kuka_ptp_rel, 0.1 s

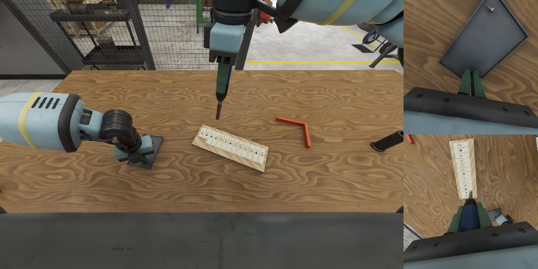R joints 137 19 -82 91 106 -102 1, 488 -51 1064, 0 0 -100, -96 29 0, 28. L joints 130 46 -124 122 -99 64 93, 416 219 775, 0 0 -100, 30 -95 0, 5. Torso joints 368. Base. Head 0 55. Camera 200 0 1259, 57 0 -82, 0 -100 0

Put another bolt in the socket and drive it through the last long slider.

R: GRIP(0.0)
L: PTP_REL {A1 -0.06, A2 -0.07, A3 -0.02, A4 -0.15, A5 0.00, A6 -0.06, A7 -0.07}
L: GRIP(7.4)
